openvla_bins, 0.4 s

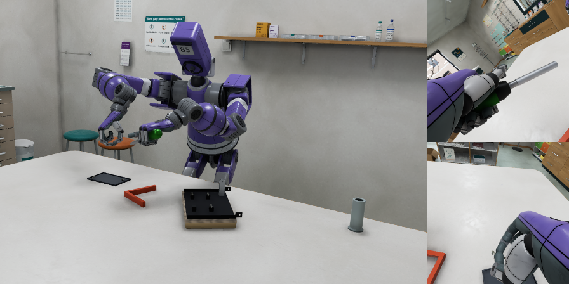R -382 18 1635, 27 96 2, -87 25 -43, 0, tips 18 41 105, 19 54 107, 7 44 68, -10 42 60. L -240 36 1442, -33 94 -4, 84 31 44, 0, tips 66 -95 79, 21 -31 72, 5 -28 60, -10 -25 54. Base. Camera 1324, 4 -97 -23

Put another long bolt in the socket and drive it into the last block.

146 132 104 123 92 99 0 128 128 128 128 128 128 128 128 128 128 128 128 100 144 154 147 121 140 0 128 128 128 128 128 128 128 128 128 128 128 128 128 128 128
